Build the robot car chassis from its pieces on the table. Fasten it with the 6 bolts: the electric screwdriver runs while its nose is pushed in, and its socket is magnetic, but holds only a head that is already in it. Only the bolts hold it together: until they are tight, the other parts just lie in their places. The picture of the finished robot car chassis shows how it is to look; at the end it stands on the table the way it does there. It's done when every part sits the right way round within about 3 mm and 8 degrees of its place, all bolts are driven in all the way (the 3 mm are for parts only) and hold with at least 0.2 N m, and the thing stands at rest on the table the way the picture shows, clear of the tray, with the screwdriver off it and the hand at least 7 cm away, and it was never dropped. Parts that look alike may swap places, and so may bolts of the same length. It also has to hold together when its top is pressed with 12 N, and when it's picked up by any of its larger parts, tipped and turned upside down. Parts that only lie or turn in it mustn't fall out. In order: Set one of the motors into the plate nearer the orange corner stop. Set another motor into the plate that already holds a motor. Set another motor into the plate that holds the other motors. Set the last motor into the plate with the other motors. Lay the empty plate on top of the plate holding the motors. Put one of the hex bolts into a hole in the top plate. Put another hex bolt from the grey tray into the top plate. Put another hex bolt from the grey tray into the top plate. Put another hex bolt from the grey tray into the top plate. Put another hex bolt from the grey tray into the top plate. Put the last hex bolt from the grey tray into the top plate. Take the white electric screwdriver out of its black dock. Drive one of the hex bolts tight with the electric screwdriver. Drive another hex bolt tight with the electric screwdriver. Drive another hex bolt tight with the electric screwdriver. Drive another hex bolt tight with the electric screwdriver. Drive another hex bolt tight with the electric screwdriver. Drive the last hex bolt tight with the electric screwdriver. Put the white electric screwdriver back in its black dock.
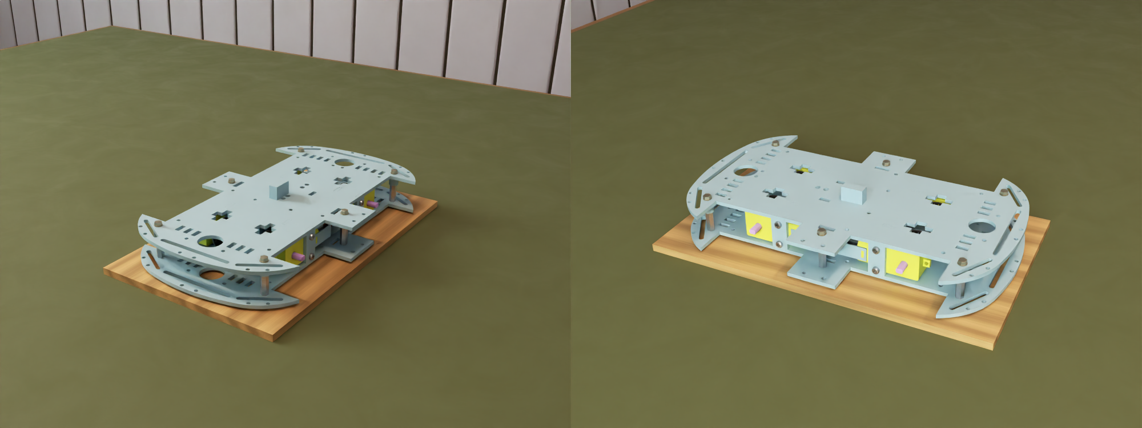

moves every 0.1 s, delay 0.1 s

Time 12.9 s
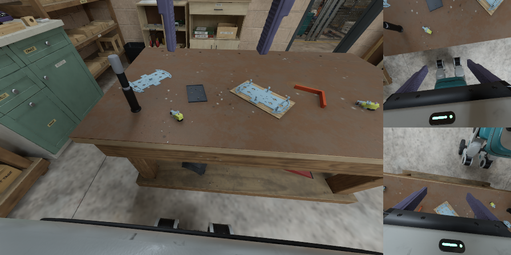C550 R597512294500600500400500508128e613480230 L509519308500600500600500492128e444486293 E505550

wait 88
R500498500 L500498500
R500492500e500492500 L500492500e500492500
R500484500e501484500 L500484500e499483500
R500478500e501477500 L500478500e499477501
R500474500e500473499 L500474500e499474501
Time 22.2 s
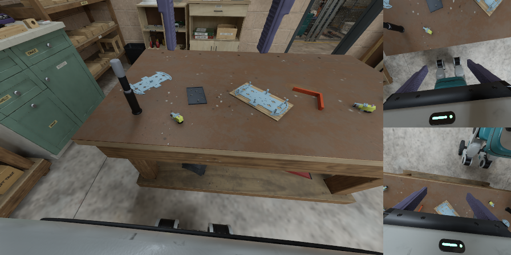C550 R598512294500600500400500508128e613479230 L509518308500600500600500492128e444485292 E505550

R500471500e501470499 L500471500e499470501
R500470500e503468500 L500470500e499468502
R500471500e504467499 L500470500e498467504
R500474500e506468499 L500473500e497469506
R500478500e508472499 L500479500e497473508
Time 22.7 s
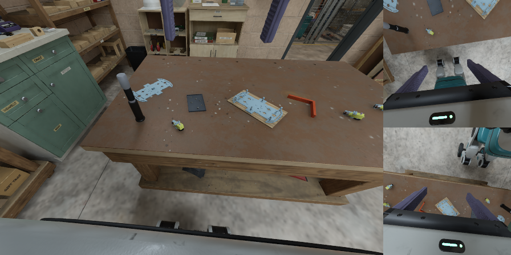C550 R597508294499600500400499508128e611477230 L508515308501600500600499492128e445483290 E505550

R500485500e510478500 L501486500e496479509
R500493501e509486500 L501493500e496487508
hold
hold
R500500499
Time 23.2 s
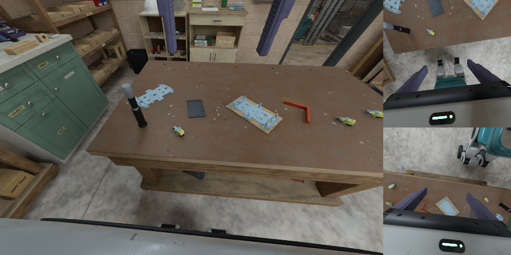C550 R597512295500600500400500508128e613480230 L509519308500600500600500492128e444486293 E505550

hold
L500499500
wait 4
E493498
E471491
E442482
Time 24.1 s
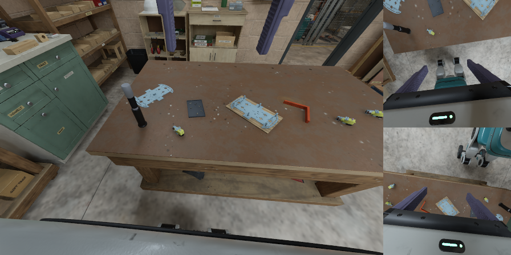C550 R596512296500600500400500506128e613480232 L507519308500600500600500494128e443486292 E504550

E422475
E422475
E444482
hold
hold
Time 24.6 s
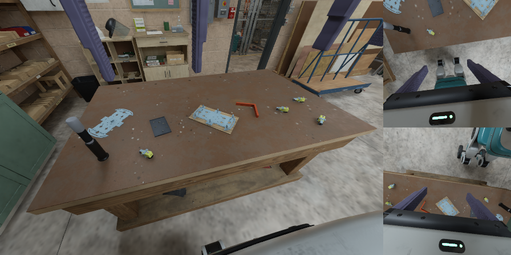C543 R569514324500600500404500472128e607482270 L481521305500600500596500529128e426488267 E483543

hold
hold
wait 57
R501500501
R503501502501502501500
R506504503502506502500
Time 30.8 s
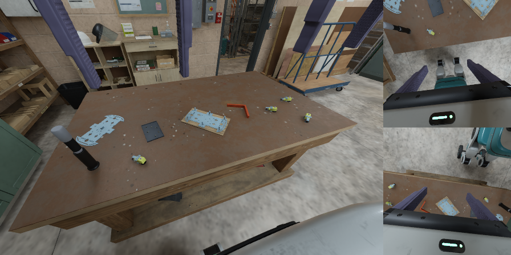C543 R567514326499600501404499470128e606482272 L479521304500600500595500531128e425488265 E482543

R510506504502509503500
R513508506503512504500
R516511508504515505500e516512491
R518515509504518507500
R518518511504520508500
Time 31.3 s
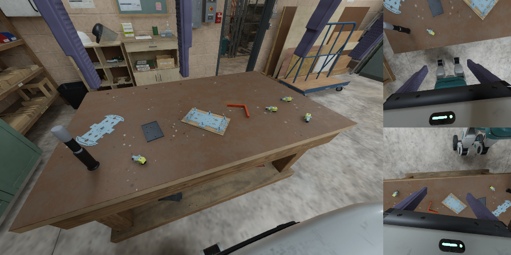C543 R575520330491599508400491496128e615489268 L479521304500600500595500531128e425488265 E482543

R517522512503521510500e522524491
R514526514503522511500
R510529516503523513500e522534494
R503533517502523515500
R494535519501522516500e517542501
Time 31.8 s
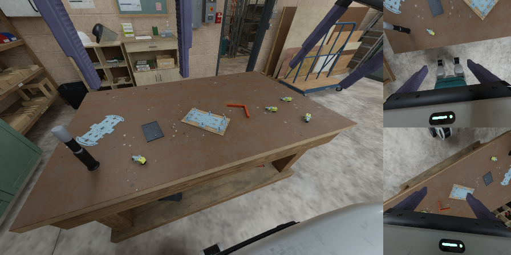C543 R581535338474594521413468536128e627508265 L479521304500600500595500531128e425488265 E482543

R483535520499521517500
R472534518497519518500
R466535513495515516500
R466536507493509512500e500538516
R468536500491505508500
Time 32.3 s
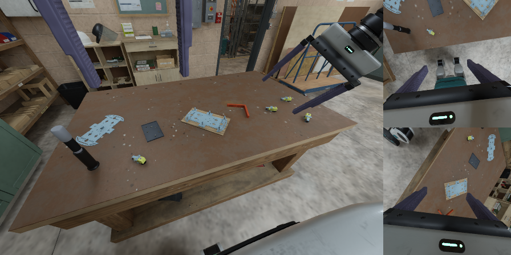C543 R566555346454585525441449563128e631531271 L479521304500600500595500531128e425488265 E482543

R469536494490502504500e494526518
R468534491490499501500e491523522 Le499499501
R465532489490498500500e489518523
R460532485489497498500e485516528
R461528485491496497500e484510527
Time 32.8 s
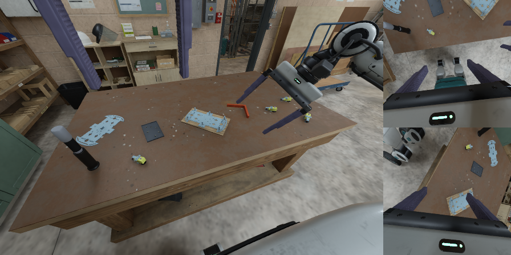C543 R547574341452587508442461572128e625543283 L479521304500600500595500531128e425488265 E482543

R465526483493495495500e484507525
R467522483494495494500e483504525
R470520483496495493500e482499524
R474518483497495492500e482496522
R478516483498495491500e481494521
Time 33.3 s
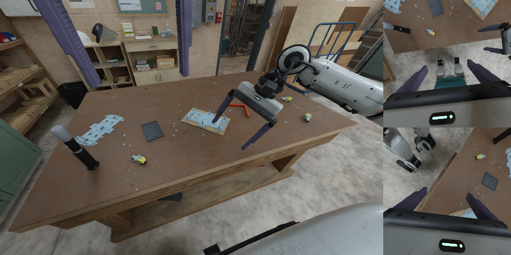C543 R531585333462592496432475569128e618544295 L479521304500600500595500531128e425488265 E482543

R482515485499495491500e482491520 Le500500500
R486514487501496491500e483489518
R490512488502497490500e483489515 Le501501499
R494510490502497490500e484487513
R497510492502497491500e486486511 Le497498501
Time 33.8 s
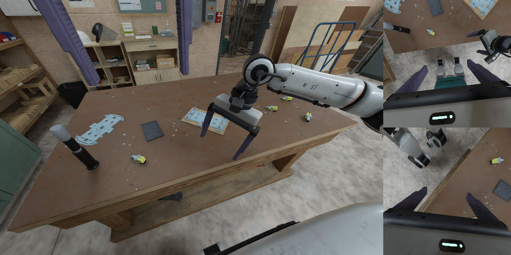C543 R522595324482598494423490563128e605540307 L479522304500600500595500531128e424488265 E482543

R500510494502498492500e488487509
R501506496503498493500e489489507 Le503503499
R501504497503499493500e490488506
R502504498502499494500 Le502502499
R503502500502499496500
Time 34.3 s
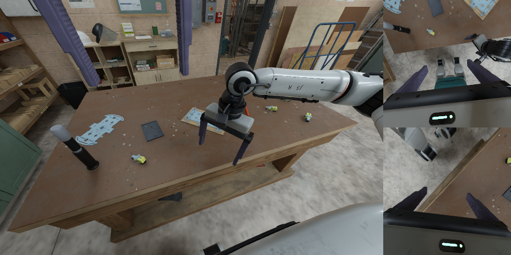C543 R523596322496600498421497561128e600531310 L479520304500600500595500531128e426487265 E482543

R502503499501500497500
R502503499501500498500e497496502
Le500500500
R500500500e499498500
Le502503499
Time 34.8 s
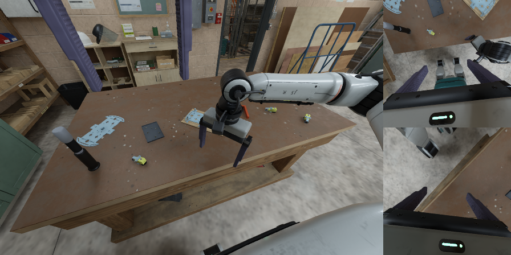C543 R524599322500600500420500560128e598531311 L479522304500600500595500531128e425488265 E482543

R499498501500500500500
hold
hold
hold
hold
hold
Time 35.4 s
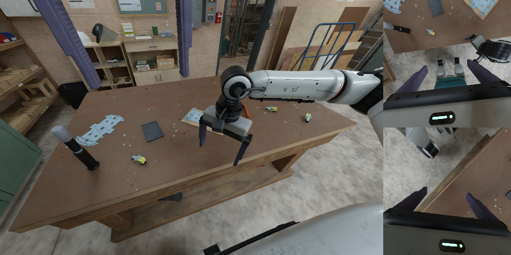C543 R523598322500600500420500560128e598531312 L479521304500600500595500531128e425488265 E482543

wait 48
L500500500500500500460
L497506502500498500460
L492516506500496499460e488501497
L485527511499493498500e481500493
L480535514498490497460e476506495
L477541516498489497460
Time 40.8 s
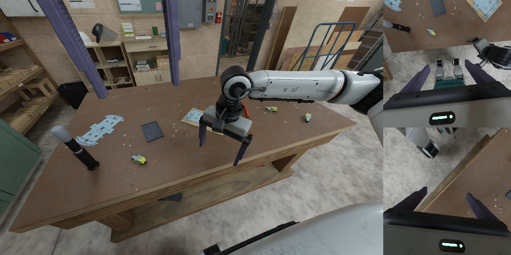C543 R523598322500600500420499560128e598531312 L474530308502600499592499539092e417489264 E482543

L476545516498488497460
L477545517499488497462e475522502
L477544517498488497500
L477543517498488497500
L477543515498488497500
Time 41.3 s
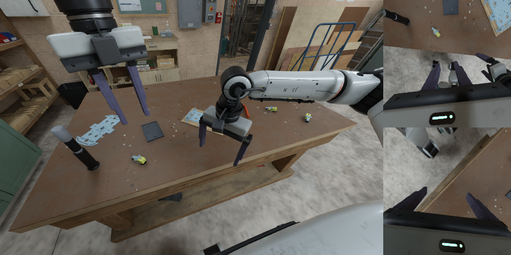C543 R523598322500600500420499560128e598531312 L461555317508600496581496559044e405502266 E482543

L477542514498488498500
L477543515498488498500
L478544516497488498500
L476545516497488498500
L476544517498489498500
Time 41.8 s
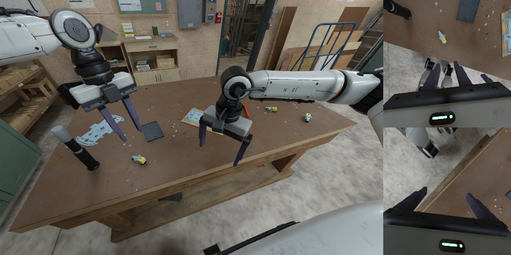C543 R523598322500600500420499560128e598531312 L449579325514599493564496576044e398517267 E482543

L476543517498489497500
L477543517497488498500e500523505
Re500497500 L478544517497488498500
L481541514498490498500
L484537510498492499500
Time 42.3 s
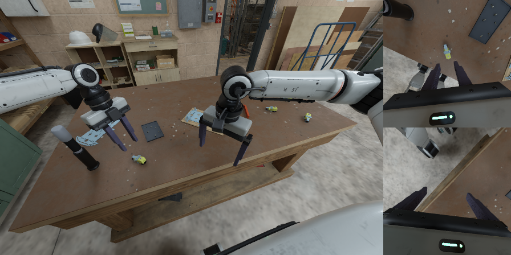C543 R523598322500600500420499560128e598530311 L436604334521597491546498589044e398531270 E482543

R500501499 L490531507499495500500
L495524504500497500500
L497520502500498500500
L499518501
L500514500
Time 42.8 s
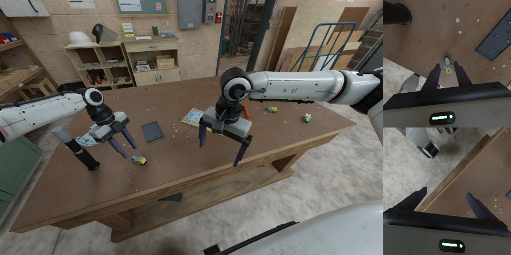C543 R523599322500600500420500560128e598530312 L432619337523597490539500592044e400539272 E482543

hold
hold
hold
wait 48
L500501500
L501506500
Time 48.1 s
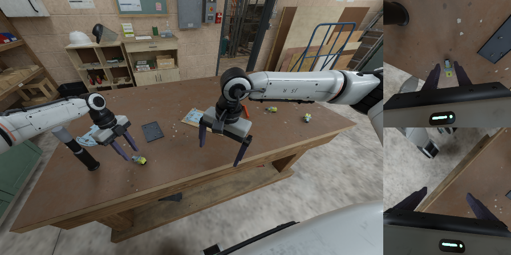C543 R523599322500600500420500560128e598530312 L431622337522597491539500592044e400540272 E482543

L502510500
L502512500500499500500
L501512500
L501512500
L501510500
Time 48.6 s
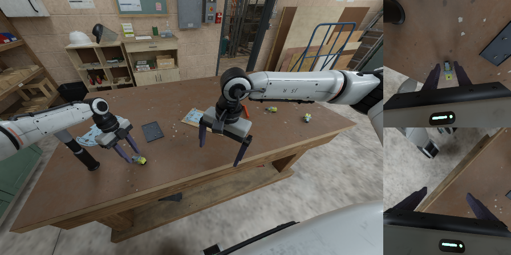C543 R523599322500600500420500560128e598530312 L432628337523597491538500592044e401544273 E482543

L500505500
L500502500
hold
L500500500500500500460
L500500500500500500460
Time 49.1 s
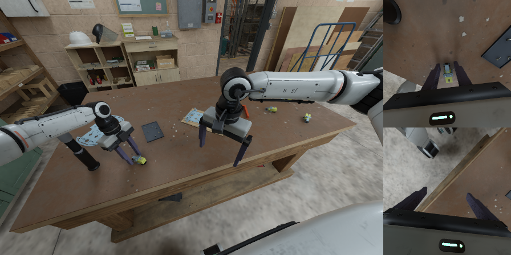C543 R523599322500600500420500560128e598530312 L432630337523597491538500592044e401545273 E482543

L500500500500500500460
hold
hold
L500500500500500500477
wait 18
L500499500
L500491500
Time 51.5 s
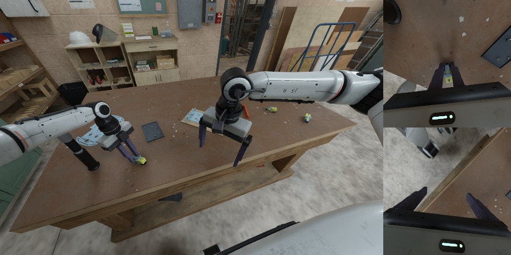C543 R523599322500600500420500560128e598530312 L432630337523597491538500592022e401545273 E482543

L500480499e496485499
L496469494500500501500
L490464487501500502500
L484469477501500503500
L479478468501500505500
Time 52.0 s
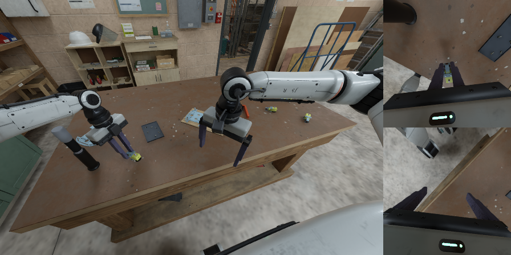C543 R523598322500600500420499560128e598530312 L428614331519598493538499593022e392534266 E482543

L477482464502500506500
L476482462502500506500e473480465
L475482462501500506500
L475482463501500506500
L476483465501500506500
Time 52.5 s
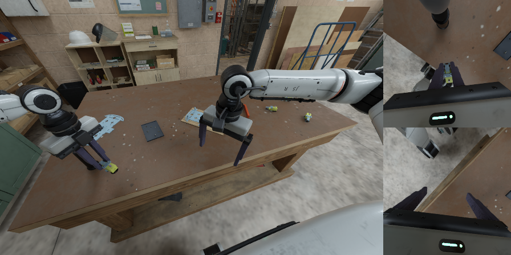C543 R523597322499600500420499560128e598530311 L415603311507600498538499593022e377523246 E482543

L477484466501500505500
L482488473501500504500
L487492482500500503500
L493496491499500502500
hold
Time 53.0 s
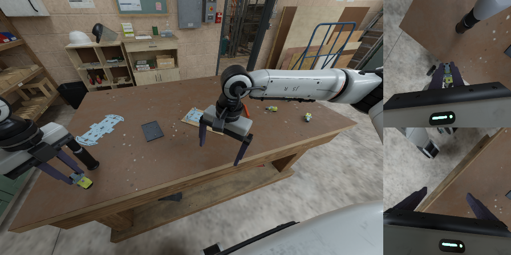C543 R523597322500600500420499560128e598530312 L407597298500600500538500593022e371522233 E482543

L499500500
hold
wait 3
B500500501
R499500501 L499500498 B500500506
R496500501500499500500 L497500496500499500500 B500500512
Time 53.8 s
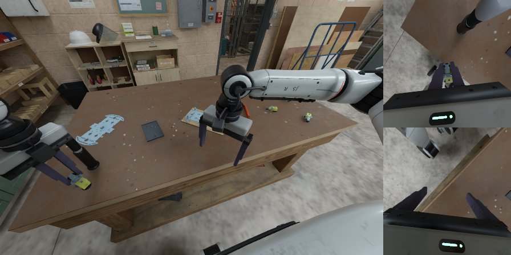C543 R523597322500600500420499560128e598530312 L406597298500600500538500593022e371522232 E482543

R492500501500498500500 L494500493500498500500 B500500518
R490500501500497500500 L493499491500498500500e496498489 B500500524
R490500501500497500500 L492499491500497500500 B500500530
R490500501500497500500 L493500491500497500500 B500500536
R490501501500498500500 L493501490500498500500 B500500541
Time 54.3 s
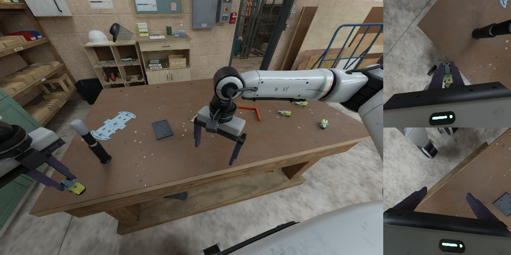C543 R518598323500600500417500556128e593530314 L402598294500600500533500594022e369523227 E482543

R490500501500498500500 L493500491500498500500 B500500546
R491499501500497500500 L493500491500497500500 B500500551
R491500501 L494500491500497500500 B500500556
R492500501501498500500 L494499492 B500500561
R492500500501498500500 L495499492499498500500 B500500565
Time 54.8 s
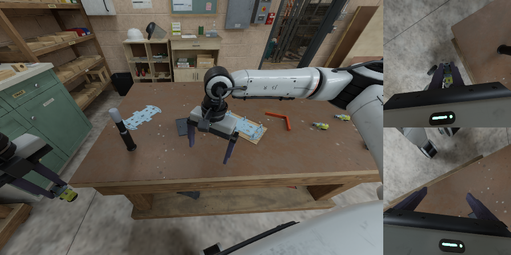C543 R513598323500600500415500553128e588530317 L399598289500600500529500596022e368525220 E482543

R493499500500498500500 L495500493 B500500568
R494500501500498500500 L496500494500498500500 B500500571
R494500501 L496500494500498500500 B500500575
R494500500500499500500 L497500494 B500500577
R495500500500498501500 L497500495500499500500 B500500579
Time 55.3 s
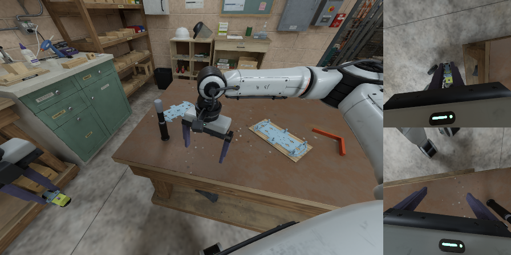C543 R510598324500600500413500550128e584530318 L397598285500600500526500596022e367526216 E482543

R496500500 L497500496 B500500581
R497499500 L498499496500499500500 B500500582
R497499500 L498499497 B500500583
R498500500 B500500583
R499500500500499500500 L500500499 B500500583
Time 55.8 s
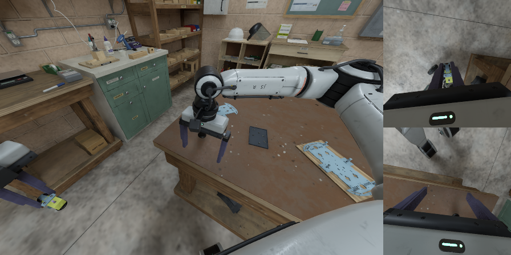C543 R508598324499600500413500549128e583530318 L395598283500600500525500597022e367527214 E482543

B500500582
R501500500 L500500501 B500500581
R502500500501501500500 L501500502 B500500579
R503500500 L502500502 B500500577
R503500500500501500500 L502500502 B500500575
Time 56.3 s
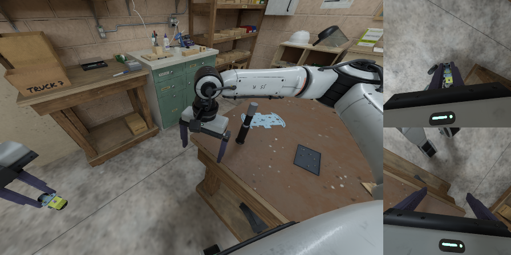C543 R509598324500600500413500549128e584530318 L396598284500600500525500597022e367526215 E482543

R503500500 L502499503500501500500 B500500572
R504500500500501500500 L503499505 B500500569
R506500499 L504500505499501500500 B500500565
R506500499500502500500 L504500505499502500500 B500500561
R506500500 L504500506500502500500 B500500557
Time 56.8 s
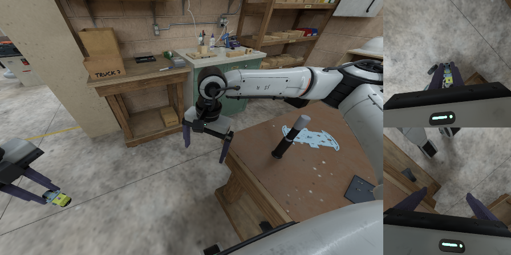C543 R511598323500600500414500551128e586530317 L397598286500600500527500596022e367526218 E482543

R507500500500502500500 L505500507500502500500 B500500552
R508500499500502500500 L505499508500502500500 B500500547
R509500499500502500500 L506499508500502500500 B500500542
R509500500500502500500 L506500508500502500500 B500500536
R509500499500502500500 L506500509501502500500 B500500530
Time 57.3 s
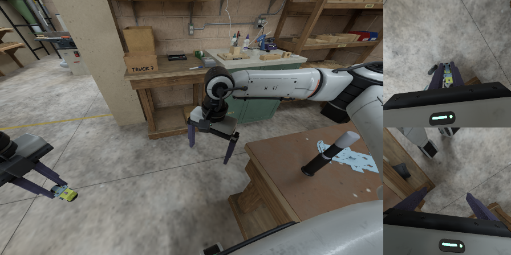C543 R515598323500600500416500554128e590531316 L400598291500600500531500595022e368525223 E482543

R509500499500503500500 L507500509500503500500 B500500525
R509500499500503500500 L507500509500503500500e504494511 B500500519
R510500499500502500500e510497495 L507500509500502500500 B500500513
R510500499500502500500 L508499509500502500500 B500500507
R510500499500503500500 L508499509500503500500
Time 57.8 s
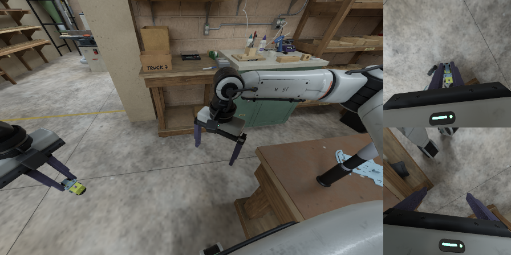C543 R521599323500600500418500558128e595531313 L404599296500600500535500594022e370522230 E482543

R509501498500503500500 L507500508500503500500
R506500498 L505500506
R503500499 L502500503
R501500500
hold
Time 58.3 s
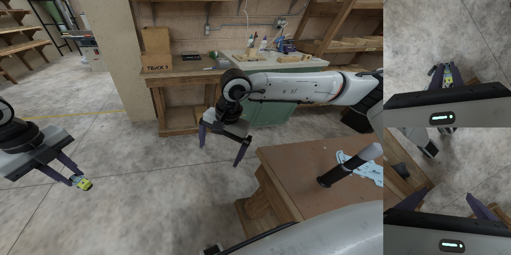C543 R524599322500600500420500560128e598531312 L406599298500600500538500593022e371522233 E482543

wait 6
B499500500
B494500501
R499500500 L500500499 B486500502
L499499497 B477500504
R498499499500499500500 L498499497 B468500505
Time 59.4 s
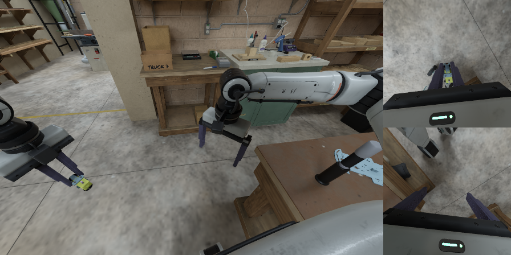C543 R523599322500600500420500560128e598531313 L406599298500600499538500593022e371522234 E482543

L498499497500499500500 B461500506
R498499500 B455500507
R498500500 L499499498 B449499509
R498500500 L499499498 B443499510
R499500500501499500500 L499499498501499500500 B439499510
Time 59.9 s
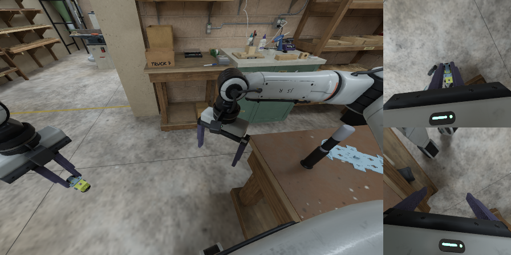C543 R522599322500600500419500559128e596531312 L405599297500600499537501593022e371522231 E482543

R499499499 L499500498 B436500510
R499500499 L499500499 B434500511
R499500500 L499500499 B432499511
B431499511
B432499511
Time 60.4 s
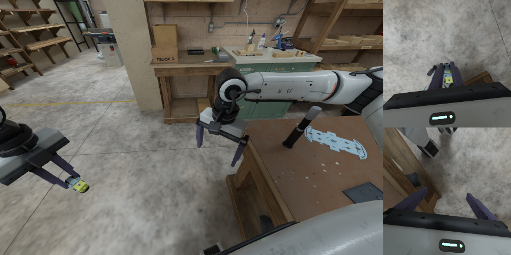C543 R521599322500600501419500558128e596531313 L405599297500600500536500593022e370523230 E482543

B435499511
B438499511
B441500510
L501500501 B445500509
R501500500 B451500508
